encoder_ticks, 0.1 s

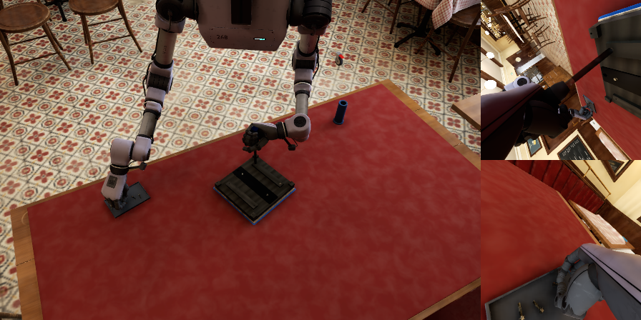R joints -7 17 86 6 -44 20, 436 -414 12, 0 0 -100, 97 -26 0, 0, tips 15 40 108, 21 50 110, 5 43 71, -11 40 63, -27 38 57. L joints -33 1 105 -97 74 -20, 263 23 177, 76 -64 -13, 65 74 18, 0, tips 35 -64 103, 21 -38 67, 5 -37 68, -11 -33 63, -26 -31 60. Torso joints 546. Base. Camera 1161 96 1205, -63 -6 -77, -9 100 0
1971,2245,3028,2115,1545,2273,0,15,40,108,21,50,110,5,43,71,-11,40,63,-27,38,57,1675,2065,3237,945,2889,1825,0,35,-64,103,21,-38,67,5,-37,68,-11,-33,63,-26,-31,60,546,0,0,2048

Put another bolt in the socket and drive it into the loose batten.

1962,2260,3077,2123,1506,2282,0,16,44,107,21,46,107,5,43,71,-11,40,63,-27,38,57,1671,2069,3269,940,2891,1854,0,35,-65,102,21,-44,58,6,-44,55,-11,-41,54,-27,-41,50,546,0,0,2048
